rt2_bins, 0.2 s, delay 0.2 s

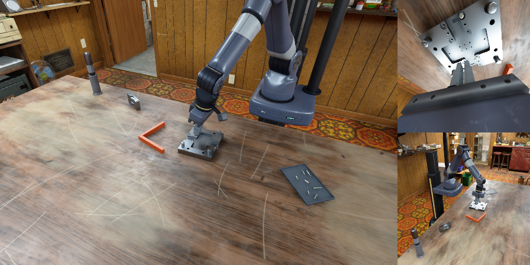R 482 -225 811, -8 -22 -97, 99 -9 -6, 6. Base. Camera 1113 52 1318, -74 -32 -60, -41 91 2

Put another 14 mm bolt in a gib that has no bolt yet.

0 127 128 127 128 128 128 255 128 128 128
